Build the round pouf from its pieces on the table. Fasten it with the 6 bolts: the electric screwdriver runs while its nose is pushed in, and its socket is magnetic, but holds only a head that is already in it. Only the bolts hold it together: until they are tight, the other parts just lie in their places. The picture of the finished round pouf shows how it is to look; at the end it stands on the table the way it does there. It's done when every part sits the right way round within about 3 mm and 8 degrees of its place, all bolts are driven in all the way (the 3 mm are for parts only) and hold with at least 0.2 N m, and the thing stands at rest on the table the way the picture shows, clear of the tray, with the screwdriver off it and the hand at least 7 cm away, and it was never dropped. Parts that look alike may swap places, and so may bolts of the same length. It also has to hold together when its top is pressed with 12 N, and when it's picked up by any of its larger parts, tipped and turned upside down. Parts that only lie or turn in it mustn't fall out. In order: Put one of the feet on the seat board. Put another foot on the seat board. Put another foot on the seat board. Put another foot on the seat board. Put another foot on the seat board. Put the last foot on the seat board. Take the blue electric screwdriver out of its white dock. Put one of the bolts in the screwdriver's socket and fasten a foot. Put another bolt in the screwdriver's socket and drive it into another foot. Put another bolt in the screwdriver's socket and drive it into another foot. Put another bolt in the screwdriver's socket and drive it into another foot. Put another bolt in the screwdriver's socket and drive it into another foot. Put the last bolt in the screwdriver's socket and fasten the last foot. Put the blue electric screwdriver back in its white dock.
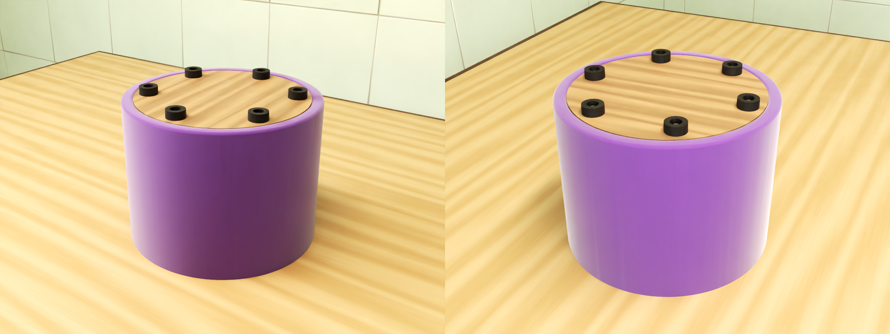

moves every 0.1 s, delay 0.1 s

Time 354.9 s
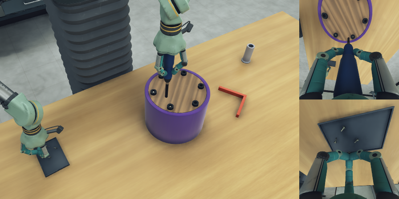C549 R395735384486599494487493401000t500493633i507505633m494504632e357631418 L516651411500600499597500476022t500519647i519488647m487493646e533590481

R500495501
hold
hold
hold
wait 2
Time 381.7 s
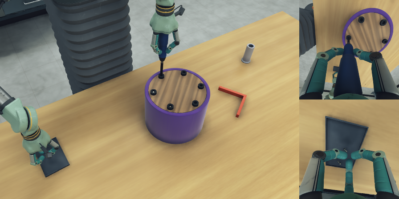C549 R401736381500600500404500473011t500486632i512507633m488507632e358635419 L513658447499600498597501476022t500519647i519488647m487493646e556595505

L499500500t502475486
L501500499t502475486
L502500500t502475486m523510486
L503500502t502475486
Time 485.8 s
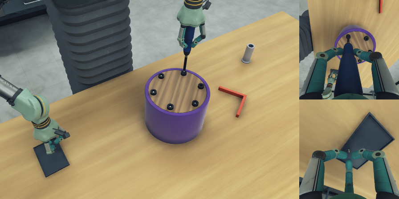C549 R407736393500600500423500436012t500486633i512507633m488507632e357633418 L536656452499600497597500475021t500519647i520488647m488494646e563590519

Lt501474485
Lt501474485
Lt501474485
Lt501474485
L500498502t501474485
Lt501474485
Lt501474485
Lt501474485m525512483
Lt501474485
Lt501474485
L500501501t501474485
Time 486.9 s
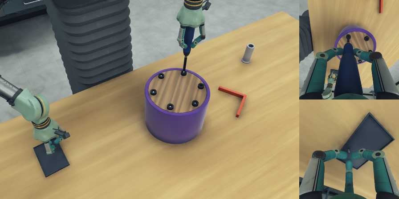C549 R407736393500600500423500436012t500486633i512507633m488507632e357633418 L536656452499600497597500475021t500519647i520487647m488494646e563590519

L500504500t501474485
L500505500t501474485
L500502500t501474485
Lt501474485
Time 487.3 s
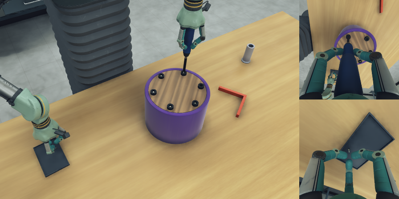C549 R407736393500600500423500436012t500486633i512507633m488507632e357633418 L536657451499600497597500475021t500519647i520488647m489494646e563591519

Lt501474485
Lt501474485
Lt501474485
Lt501474485
L500497501t501474485
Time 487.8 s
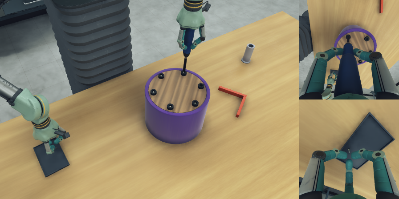C549 R407736393500600500423500436012t500486633i512507633m488507632e357633418 L536657451499600497597500475021t500519647i520487647m489494646e563591518

L500494501t501474485
L500494501t501474485
L500495502t501474485
L499496503499500500500t501474485
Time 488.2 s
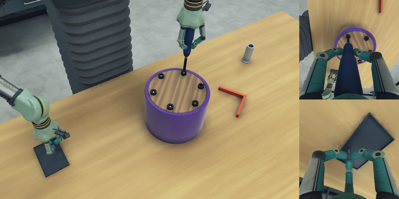C549 R407736393500600500423500436012t500486633i512507633m488507632e357633418 L536656451499600497597500475021t500519647i520487647m488494646e563591518

Lt501474485
Lt501474485
Lt501474485
L500498501t501474485
Lt501474485
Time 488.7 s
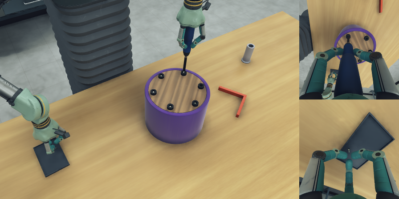C549 R407736393500600500423500436012t500486633i512507633m488507632e357633418 L536656451499600496597500475021t500519647i520487647m488494646e563591519

Lt501474485
Lt501474485
Lt501474485
Lt501474485
Lt501474485
Lt501474485
L500499502t501474485
L500503503t501474485
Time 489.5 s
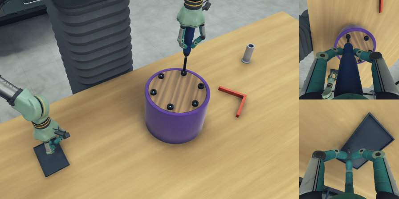C549 R407736393500600500423500436012t500486633i512507633m488507632e357633418 L536656451499600496597500475021t500519647i520487647m488494646e563591519

L499504504t501474485
L499503503t501474485
Lt501474485m524511483
L500501502t501474485
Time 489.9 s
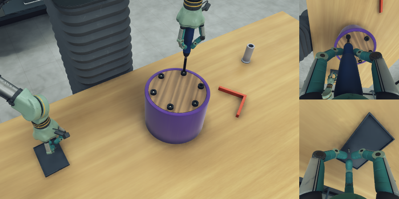C549 R407736393500600500423500436012t500486633i512507633m488507632e357633418 L536657452499600496597500475021t500519647i520487647m488494646e564591519

Lt501474485
Lt501474485
Lt501474485
Lt501474485
Lt501474485
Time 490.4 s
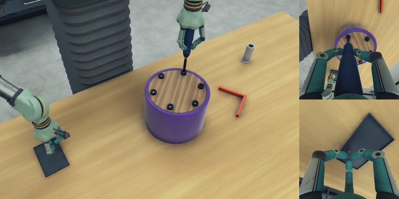C549 R407736393500600500423500436012t500486633i512507633m488507632e357633418 L536658452499600496597500475021t500519647i519487647m488494646e564592519

Lt501474485
Lt501474485
Lt501474485
Lt501474485
Lt501474485i470523476
Lt501474485
L499499501t501474485
L499500501t501474485
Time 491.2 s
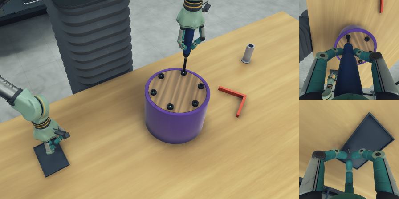C549 R407736393500600500423500436012t500486633i512507633m488507632e357633418 L536658452499600496597500475021t500519647i520487647m488494646e564592519

L500500501t501474485
Lt501474485m524511484
L501499502t501474485
L500499502t501474485
Lt501474485
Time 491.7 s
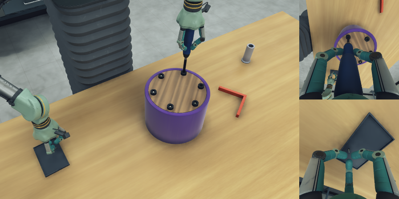C549 R407736393500600500423500436012t500486633i512507633m488507632e357633418 L536658452499600496597500475021t500519647i520487647m488494646e564592519

Lt501474485
Lt501474485
Lt501474485
Lt501474485
Lt501474485
Lt501474485
Lt501474485
Lt501474485
Lt501474485
Lt501474485
L499499502t501474485
L498499502t501474485
L498498500t501474485
L499498498t501474485
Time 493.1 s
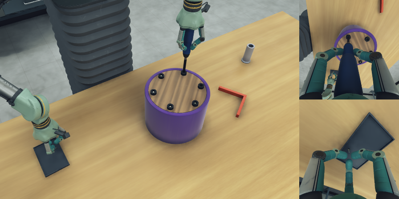C549 R407736393500600500423500436012t500486633i512507633m488507632e357633418 L536658452499600496597500475021t500519647i520488647m488494646e564592519

L501498497t501474485
L502498498t501474485
L502498501t501474485
L502498504t501474485i470523475
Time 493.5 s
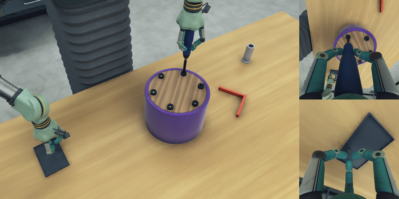C549 R407736393500600500423500436012t500486633i512507633m488507632e357633418 L536658451499600497597500475021t500519647i520487647m488494646e563592518

L501498505t501474485
L499499505t501474485
L497498503t501474485
L496498501t501474485
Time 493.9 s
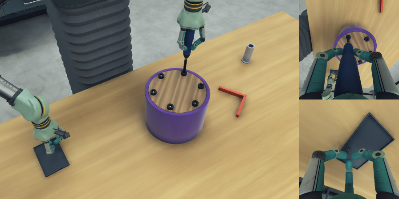C549 R407736393500600500423500436012t500486633i512507633m488507632e357633418 L536658451499600496597500475021t500519647i520487647m488494646e564592519

L497498499t501474485
L499499497t501474485
L501499498t501474485
L502499500t501474485
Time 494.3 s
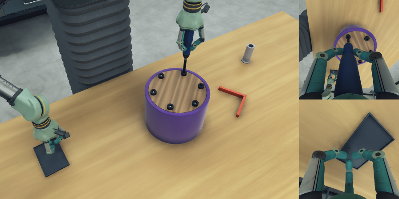C549 R407736393500600500423500436012t500486633i512507633m488507632e357633418 L536658451499600496597500475021t500519647i520488647m489494646e563592518

L502498503t501474485
L501498504t501474485
L500498504t501474485
L498498503t501474485
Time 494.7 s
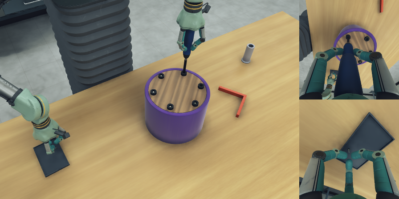C549 R407736393500600500423500436012t500486633i512507633m488507632e357633418 L536658451499600497597500475021t500519647i520488646m489494646e563592518

L498498502t501474485m523511484
L498498500t501474485
L499498499t501474485
L501498498t501474485
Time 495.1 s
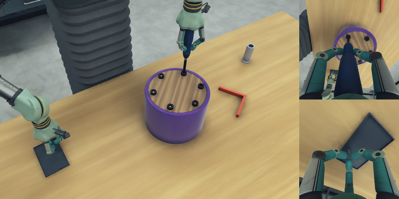C549 R407736393500600500423500436012t500486633i512507633m488507632e357633418 L536658451499600496597500475021t500519647i520488646m489494646e563592519

L502498500t501474485
L502498502t501474485
Lt501474485
L500499504t501474485
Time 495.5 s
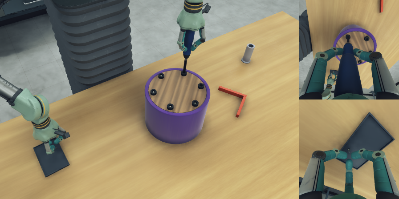C549 R407736393500600500423500436012t500486633i512507633m488507632e357633418 L536658451499600497597500475021t500519647i520488646m489494646e563592518

L499499502t501474485
Lt501474485
Lt501474485
L500498501t501474485
